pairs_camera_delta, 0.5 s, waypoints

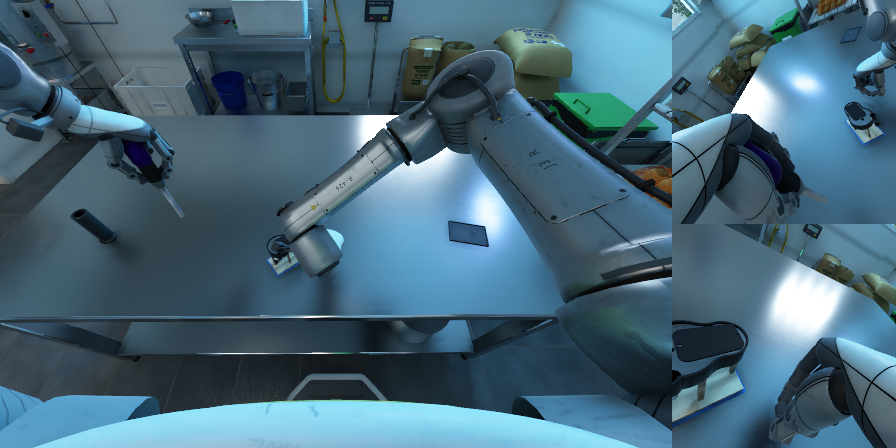R -40 98 687, -14 62 77, 34 -70 63, 0, tips 19 45 122, 20 57 123, 7 48 68, -11 46 60. L -381 -102 514, -9 66 75, -70 49 -52, 21, tips 16 -33 132, 26 -71 134, 7 -70 134, -11 -46 60. Base. Head 0 52. Camera 641, 0 -61 -79

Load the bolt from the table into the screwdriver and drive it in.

R: position x=+12 y=-3 z=-11 rotation rx=-7.5 ry=+7.1 rz=+19.4 grip=+1 thumb thumb_x=+0 thumb_y=+6 thumb_z=-2 index index_x=+1 index_y=-5 index_z=-3 middle middle_x=+0 middle_y=+0 middle_z=+0 ring ring_x=+0 ring_y=-1 ring_z=+0 | L: position x=+0 y=+0 z=-1 grip=-15 thumb thumb_x=-8 thumb_y=-29 thumb_z=-12 index index_x=-3 index_y=+17 index_z=-7 middle middle_x=-1 middle_y=+12 middle_z=-5 ring ring_x=+0 ring_y=+0 ring_z=+0 | base forward=+0 left=+0 turn_left=+0.0
